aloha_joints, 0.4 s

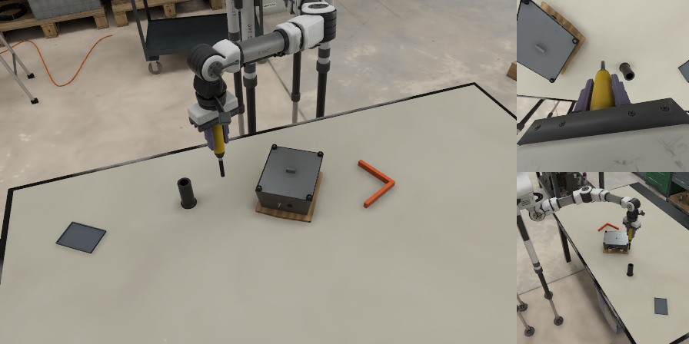R joints 9 102 90 60 79 96 90, 737 -415 260, 0 0 -100, 34 -94 -1, 30. Torso joints 644. Base. Camera 1526 -526 954, -67 18 -72, 30 95 -4
[0.162, 1.786, 1.577, 1.047, 1.381, 1.681, 1.571, 0.27, 0.644, 0.000, 0.000, 0.000]

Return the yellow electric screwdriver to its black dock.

[0.426, 1.768, 1.608, 0.815, 1.404, 1.684, 1.542, 0.18, 0.644, 0.000, 0.000, 0.000]
